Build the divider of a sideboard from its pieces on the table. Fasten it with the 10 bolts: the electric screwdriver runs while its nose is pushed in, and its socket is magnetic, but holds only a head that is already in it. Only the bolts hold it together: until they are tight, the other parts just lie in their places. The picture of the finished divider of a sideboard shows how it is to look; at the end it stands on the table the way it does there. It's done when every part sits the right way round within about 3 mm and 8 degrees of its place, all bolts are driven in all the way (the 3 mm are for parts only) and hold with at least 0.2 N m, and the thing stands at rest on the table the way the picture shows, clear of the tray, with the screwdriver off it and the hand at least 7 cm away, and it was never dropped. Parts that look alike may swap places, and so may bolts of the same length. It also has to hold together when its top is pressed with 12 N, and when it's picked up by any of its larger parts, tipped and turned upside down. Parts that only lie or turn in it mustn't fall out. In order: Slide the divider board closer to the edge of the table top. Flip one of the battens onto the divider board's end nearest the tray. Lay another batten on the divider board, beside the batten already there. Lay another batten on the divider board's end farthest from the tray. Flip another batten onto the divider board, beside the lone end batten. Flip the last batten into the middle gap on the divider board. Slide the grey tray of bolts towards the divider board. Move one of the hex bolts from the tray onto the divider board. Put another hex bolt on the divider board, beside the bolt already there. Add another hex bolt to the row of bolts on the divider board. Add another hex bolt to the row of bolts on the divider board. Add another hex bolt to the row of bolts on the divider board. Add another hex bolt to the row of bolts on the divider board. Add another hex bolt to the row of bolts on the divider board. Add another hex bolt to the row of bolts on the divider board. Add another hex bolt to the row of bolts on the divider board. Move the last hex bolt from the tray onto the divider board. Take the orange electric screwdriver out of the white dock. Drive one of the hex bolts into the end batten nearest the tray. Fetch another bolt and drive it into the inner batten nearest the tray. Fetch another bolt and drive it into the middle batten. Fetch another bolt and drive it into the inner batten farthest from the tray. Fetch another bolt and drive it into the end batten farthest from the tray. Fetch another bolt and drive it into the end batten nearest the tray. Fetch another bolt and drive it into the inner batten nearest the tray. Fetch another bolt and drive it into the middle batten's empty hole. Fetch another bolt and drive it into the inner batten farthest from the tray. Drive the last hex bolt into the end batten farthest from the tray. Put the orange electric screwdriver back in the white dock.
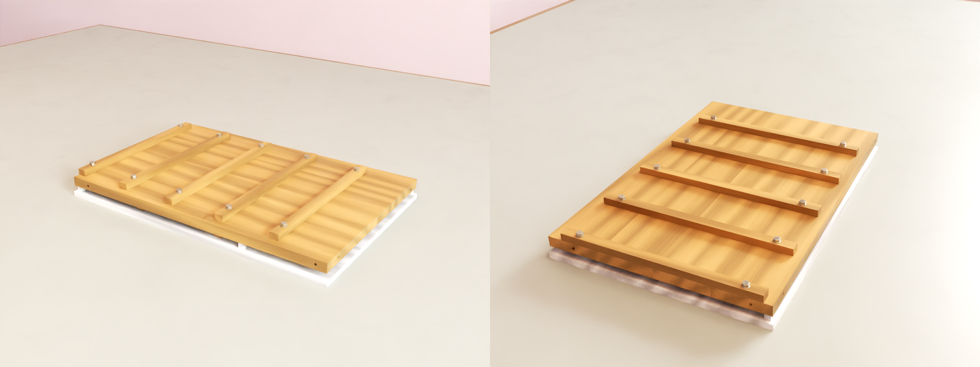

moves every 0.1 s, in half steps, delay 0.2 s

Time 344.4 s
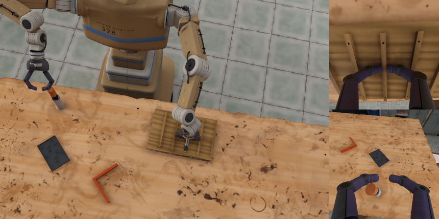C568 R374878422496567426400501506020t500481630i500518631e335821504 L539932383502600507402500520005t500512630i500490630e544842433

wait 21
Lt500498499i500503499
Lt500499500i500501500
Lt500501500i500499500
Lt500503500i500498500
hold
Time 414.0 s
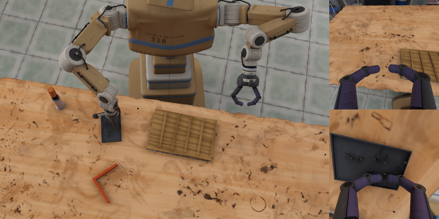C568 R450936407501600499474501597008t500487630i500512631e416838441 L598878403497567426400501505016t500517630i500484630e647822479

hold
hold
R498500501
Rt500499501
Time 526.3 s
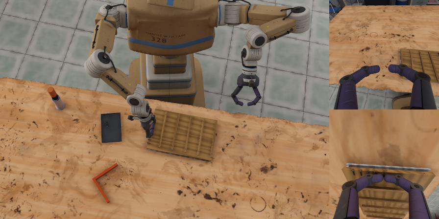C568 R497930394523597489520506598002t500489630i500508630e444835434 L598878403497567426400501505016t500517630i500484630e647822479

hold
R497494504i500502500
R497490504
R497484504t500499500
R499480503i500501500
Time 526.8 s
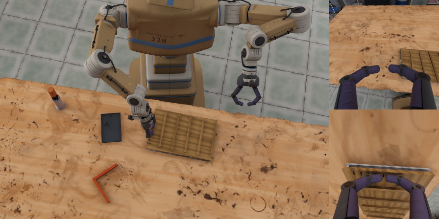C568 R497929394523597489520506598006t500488630i500511630e443834434 L598878403497567426400501505016t500517630i500484630e647822479

R499474503
R500468500
R500474500
R499486503
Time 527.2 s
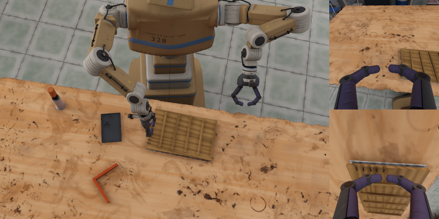C568 R497925394523597489520506598008t500488630i500512631e443832435 L598878403497567426400501505016t500517630i500484630e647822479

hold
hold
hold
hold
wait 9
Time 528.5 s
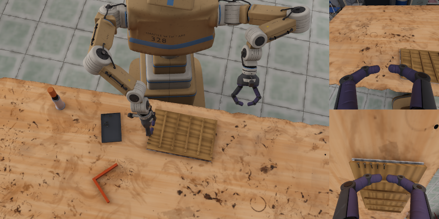C568 R498923394523597489520506598008t500487630i500512631e443830435 L598878403497567426400501505016t500517630i500484630e647822479

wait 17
R496498502500502500500t500498500i500502500
R487500505502510499500
R474500506503522501500t500498500i500502500
R456500511505540502500
R442500514510558502500t500498500i500502500
R427504519512574501500
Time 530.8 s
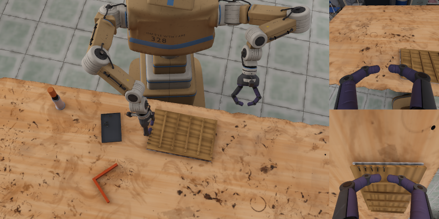C568 R495923395522597488528505596012t500486630i500514631e441830436 L598878403497567426400501505016t500517630i500484630e647822479

R414506521513584503500t500498500i500502500
R409504519513586503500e452504511
R407502516513586503500
R412504517513586503500i500501500
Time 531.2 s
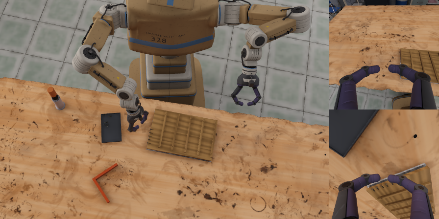C568 R480924398514598487572499569015t500484630i500516631e430832437 L598878403497567426400501505016t500517630i500484630e647822479

R414506521515586504500
R417506517515584504500
R419506516513582503500e469510514
R423504516511578504500
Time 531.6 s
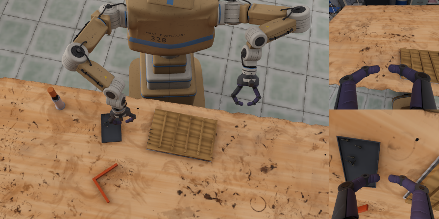C568 R460926402505599491599496510017t500483630i500517631e419834441 L598878403497567426400501505016t500517630i500484630e647821479

R438500515510564502500
R458498510507544501500
R473498505505526502500
R488498504503512501500
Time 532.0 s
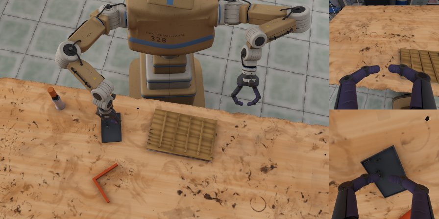C568 R444927406500600498589499455017t500483630i500517631e411836445 L598878403497567426400501505016t500517630i500484630e647821479

hold
hold
hold
hold
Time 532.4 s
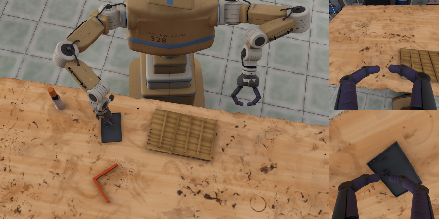C568 R441927406500600501583501444017t500483630i500517631e410836445 L598878403497567426400501505016t500517630i500484630e647821479

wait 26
Rt500501500
R498500501498490501500t500503499i500496499
R500502500498476501500t500505498i500493497
R502506499500454500500t500508495i500487493
R504510498500436500500t500510494i500484491e514494493
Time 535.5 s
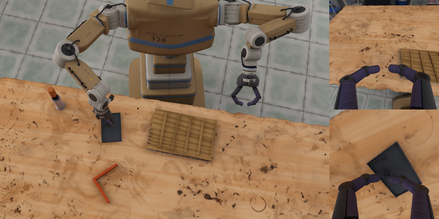C568 R441927406499600501585501447016t500484630i500516631e410836445 L598878403497567426400501505016t500517630i500484630e647821479

R503512501500432500500t500498502i500503503
R504512503500436500500
R504514503500456500500
R501514502500478500500
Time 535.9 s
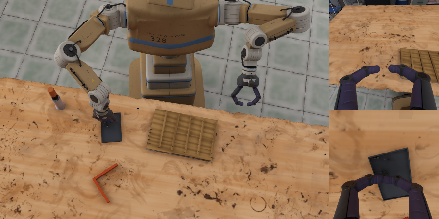C568 R441930406499600500599501486000t500491626i500505625e412836444 L598878403497567426400501505016t500517630i500484630e647821479

R501512502500490500500e500518496
R500508500
R498504501
R499500503
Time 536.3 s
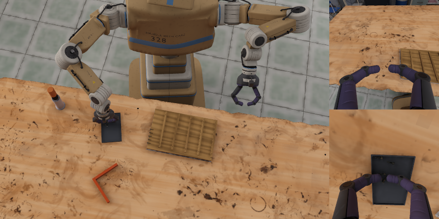C568 R442933406499600500600501509010t500486630i500513631e412838443 L598878403497567426400501505016t500517630i500484630e647822479

hold
hold
hold
hold
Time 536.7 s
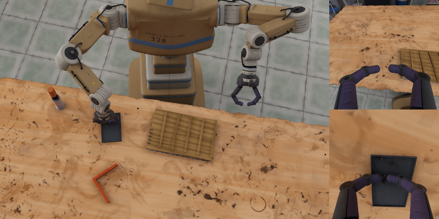C568 R441934405499600500600501509010t500486630i500513631e412839443 L598878403497567426400501505016t500517630i500484630e647822479

hold
hold
hold
hold
hold
R501498502
hold
R501500502
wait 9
R498498501
hold
hold
hold
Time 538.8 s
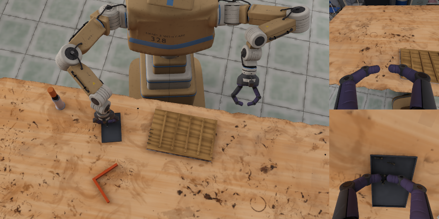C568 R441935405499600500600501509010t500486630i500513631e412839443 L598878403497567426400501505016t500517630i500484630e647822479

hold
hold
hold
hold
R499498503
R499500503
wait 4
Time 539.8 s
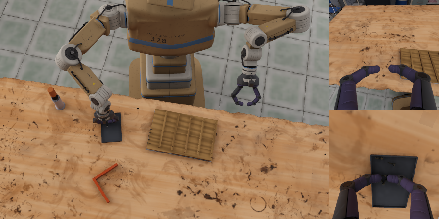C568 R441935405499600500600501509010t500486630i500513631e412839443 L598878403497567426400501505016t500517630i500484630e647822479

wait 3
Rt500501501i500499500
Rt500505500i500495500
Rt500505500
Rt500504500i500495500
Rt500503500i500501499
R499500503t500503501
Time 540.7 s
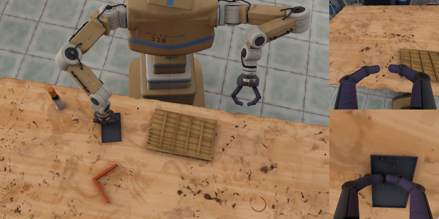C568 R441935405499600500600501509004t500490630i500511631e412839443 L598878403497567426400501505016t500517630i500484630e647822479

Rt500503501
Rt500498500i500497499
Rt500499500i500493498
Rt500499499
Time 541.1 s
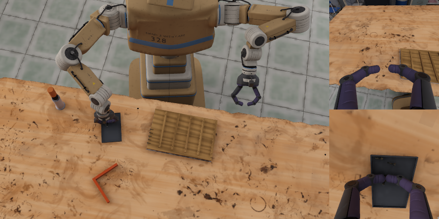C568 R441935405499600500600501509000t500495629i500511630e412839443 L598878403497567426400501505016t500517630i500484630e647822479

hold
hold
hold
R502498504
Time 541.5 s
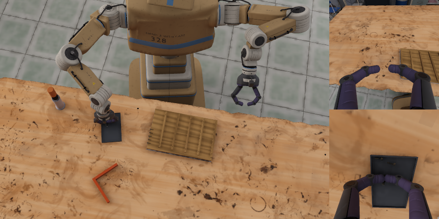C568 R441935405499600500600501509000t500493628i500508630e412839443 L598878403497567426400501505016t500517630i500484630e647822479

R504498503
R508498503
R511496504
R513496503
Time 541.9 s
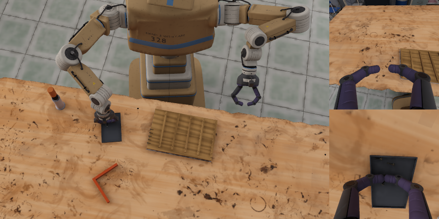C568 R442935406499600500600501509000t500493628i500508630e412839443 L598878403497567426400501505016t500517630i500484630e647822479

R515496504t500502499
R513496504
R513498504
R510498502t500501499i500499499
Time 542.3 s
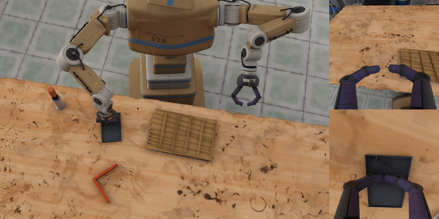C568 R445935406499600500600501509000t500493629i500507630e414839442 L598878403497567426400501505016t500517630i500484630e647822479

Rt500499500i500501500
Rt500497500i500503500
Rt500496500i500504500
Rt500496501
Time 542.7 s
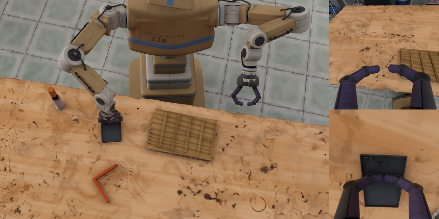C568 R447935406499600500600501509000t500493629i500508630e415839441 L598878403497567426400501505016t500517630i500484630e647822479

Ri500503501
Rt500498501
hold
R499494503
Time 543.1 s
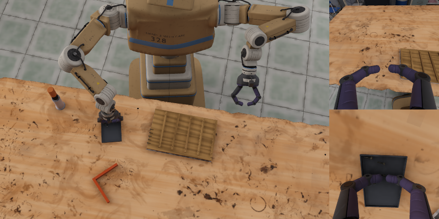C568 R447935406499600500600501509007t500488630i500512630e415839442 L598878403497567426400501505016t500517630i500484630e647822479

R499492503
R499490503
R499488503
R501488502
R500494500
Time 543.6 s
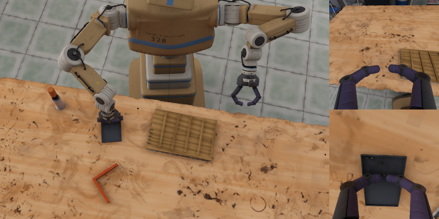C568 R446934406499600500600501509008t500487630i500512631e415839442 L598878403497567426400501505016t500517630i500484630e647822479

hold
R499498503
hold
hold
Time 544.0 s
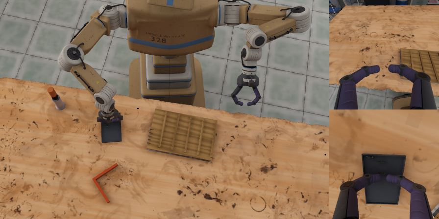C568 R446933406499600500600501509008t500487630i500512631e415838442 L598878403497567426400501505016t500517630i500484630e647822479

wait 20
R499498503500502500500
R499496503500510500500
R498496501500522500500
R498494501498538501500
R497490504498552501500t500499500
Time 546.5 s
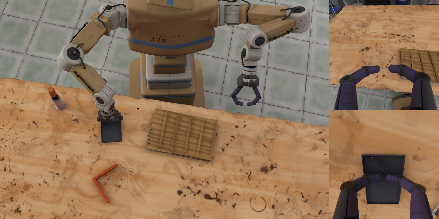C568 R446932406499600500600501503008t500487630i500512631e414838442 L598878403497567426400501505016t500517630i500484630e647822479

R498488505500562500500
R497488504500570500500
R496488502500572500500
R497486504500572500500e500496500
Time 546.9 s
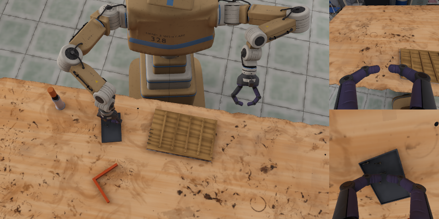C568 R446931406499600500593501463009t500486630i500512631e413839442 L598878403497567426400501505016t500517630i500484630e647822479

R497486504500570500500e503486501
R498488501500570500500
R496490502500562500500
R497490504500552500500e500498500
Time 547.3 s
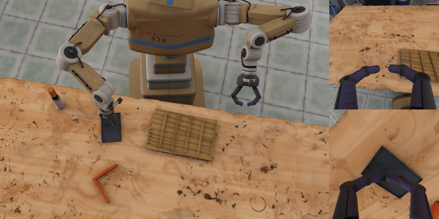C568 R446928406499600501561502421009t500486630i500512631e413838443 L598878403497567426400501505016t500517630i500484630e647821479

R500492504499534498500
R501494502500518500500
R499496503500508500500e505496497
R501498502
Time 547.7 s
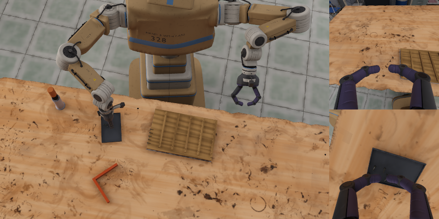C568 R446927407500600501531501405009t500486630i500512631e412838443 L598878403497567426400501505016t500517630i500484630e647821479

hold
hold
hold
hold
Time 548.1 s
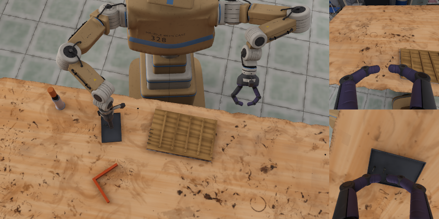C568 R446927406500600501529501404009t500486630i500512631e412837443 L598878403497567426400501505016t500517630i500484630e647821479

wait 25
R499500503
R496506502500504500500
R495516503500506500500
R495526503500506500500
R496528500500506500500
R496524500
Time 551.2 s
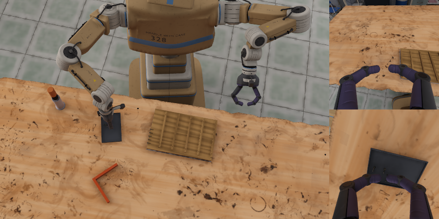C568 R445929407500600502527502404009t500486630i500512631e412839443 L598878403497567426400501505016t500517630i500484630e647821479

R498516501498502501500
R499512503
R499508503
hold
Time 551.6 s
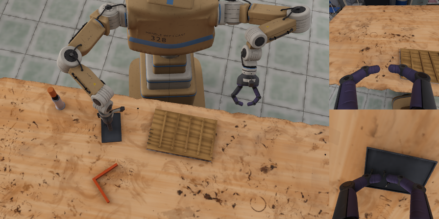C568 R444935406499600502524502403009t500486630i500512631e412842442 L598878403497567426400501505016t500517630i500484630e647821479

R500502504i500501501
hold
Rt500500501
Ri500502501
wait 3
Rt500499502i500501502
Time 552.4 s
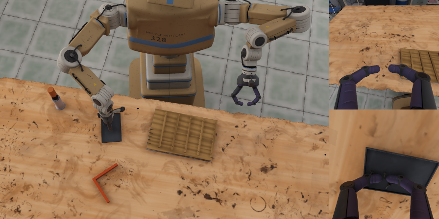C568 R444936406499600501524501403009t500487630i500513630e412843442 L598878403497567426400501505016t500517630i500484630e647821479

hold
hold
R499502503i500502502
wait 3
R502500504t500498502
R504500503t500504501i500496501
R504500503t500504500i500495500
Rt500505500i500495500
Rt500504500i500495500
Rt500503500i500495500
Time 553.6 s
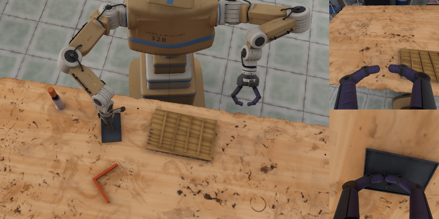C568 R445936406499600501524501403002t500491630i500509630e412843442 L598878403497567426400501505016t500517630i500484630e647821479

Rt500501500i500499500
Rt500500499i500498498
Ri500498498
Rt500501499i500496499
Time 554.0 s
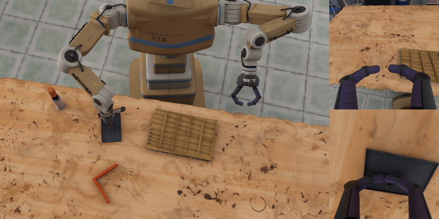C568 R445936406499600501524501403000t500493630i500507631e412843442 L598878403497567426400501505016t500517630i500484630e647821479

Ri500497499
hold
hold
Rt500502499
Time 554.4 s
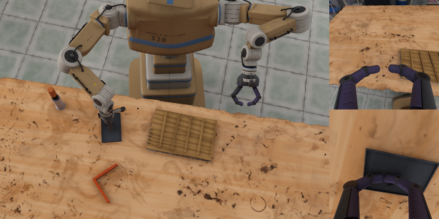C568 R445936406499600501524501403000t500492629i500506630e412843442 L598878403497567426400501505016t500517630i500484630e647821479

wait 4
R499498503
R499496503
R501490502
R503478501
R505470502499494498500
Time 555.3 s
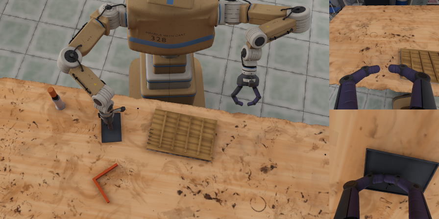C568 R445936407499600501524502403000t500492629i500506630e412843442 L598878403497567426400501505016t500517630i500484630e647821479

R509466500499484498500
R521466498497468499500
R538474499496448497500e521476494
R547486499496430496500
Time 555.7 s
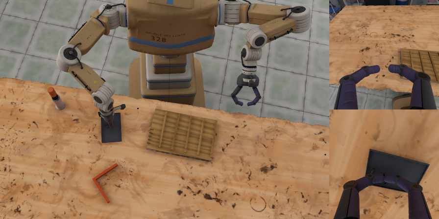C568 R447930406500600501532500405000t500493629i500506630e412840443 L598878403497567426400501505016t500517630i500484630e647821479

R550492497494420496500
R554494495492414497500
R557496493489412496500
R557498493489414496500e535488489
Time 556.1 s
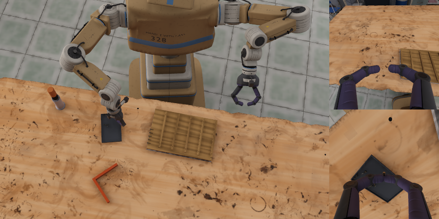C568 R457927405503600497577496436000t500493629i500506630e417836441 L598878403497567426400501505016t500517630i500484630e647821479

R559496493489412496500
R558494495488414499500
R556496496488416499500
R555498497487414497500
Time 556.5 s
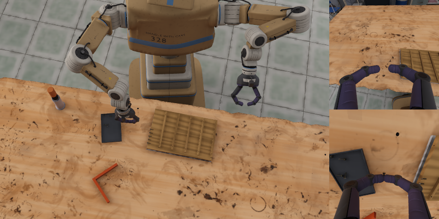C568 R470927403509599493600491497000t500493629i500506630e424834439 L598878403497567426400501505016t500517630i500484630e647822479

R552498496486414498500e532492493
R551496494484414499500
R550496493484414499500
R551500494483418497500
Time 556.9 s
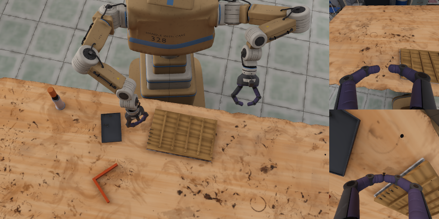C568 R482927401514599490581494558000t500493629i500506630e431832437 L598878403497567426400501505016t500517630i500484630e647822479

R549502495483426497500
R539504498486440498500e533498494
R527508500491458500500
R513508500493478499500e511516495
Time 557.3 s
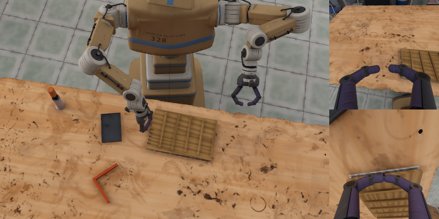C568 R493927399521597489535503594000t500493629i500506630e438831436 L598878403497567426400501505016t500517630i500484630e647821479

R505506502497492499500
R502504504e497516495
Rt500501500
hold
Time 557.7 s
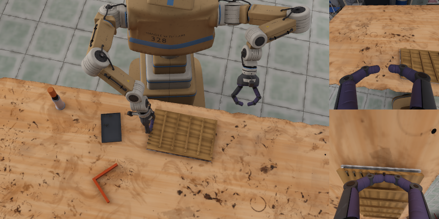C568 R497929399523597490520506598000t500493629i500506630e441833435 L598878403497567426400501505016t500517630i500484630e647822479

R496498502
Ri500497498
hold
hold
hold
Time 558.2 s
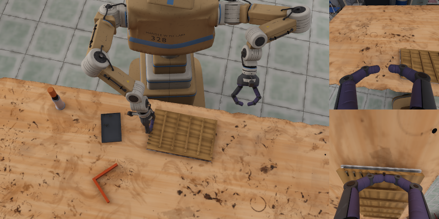C568 R497929399523597489520506598000t500493630i500506630e440834434 L598878403497567426400501505016t500517630i500484630e647821479

hold
hold
hold
R499498503
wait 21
R498500501
hold
R500500500
R500500500i500498499
R501500502
R501498502
